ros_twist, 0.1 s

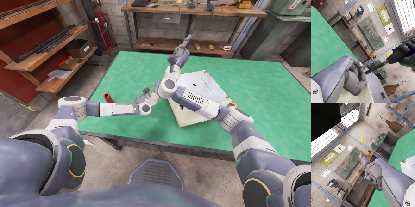R 622 -14 1140, 89 43 15, 41 -90 12, 0, tips 65 95 80, 22 35 63, 6 31 58, -11 28 52, -28 41 70. L 569 -38 954, 38 -92 10, -93 -38 1, 0, tips 18 -41 106, 19 -54 107, 7 -44 66, -10 -42 58, -21 -41 53. Base. Camera 106 10 1381, 57 7 -82, 13 -99 0

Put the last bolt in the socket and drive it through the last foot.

right_twist: {linear: {x: -0.013, y: 0.028, z: 0.001}, angular: {x: 0.01, y: 0.00, z: 0.52}}
right_gripper: {position: 0.000}
right_thumb: {thumb_x: 0.000, thumb_y: 0.000, thumb_z: 0.000}
right_index: {index_x: 0.000, index_y: 0.000, index_z: 0.000}
right_middle: {middle_x: 0.000, middle_y: 0.000, middle_z: 0.000}
right_ring: {ring_x: 0.000, ring_y: 0.000, ring_z: 0.000}
right_little: {little_x: 0.000, little_y: 0.000, little_z: 0.000}
left_twist: {linear: {x: 0.000, y: 0.000, z: 0.000}, angular: {x: 0.00, y: 0.00, z: 0.00}}
left_gripper: {position: 0.000}
left_thumb: {thumb_x: 0.000, thumb_y: 0.000, thumb_z: 0.000}
left_index: {index_x: 0.000, index_y: 0.000, index_z: 0.000}
left_middle: {middle_x: 0.000, middle_y: 0.000, middle_z: 0.000}
left_ring: {ring_x: 0.000, ring_y: 0.000, ring_z: 0.000}
left_little: {little_x: 0.000, little_y: 0.000, little_z: 0.000}
cmd_vel: {linear: {x: 0.000, y: 0.000}, angular: {z: 0.00}}
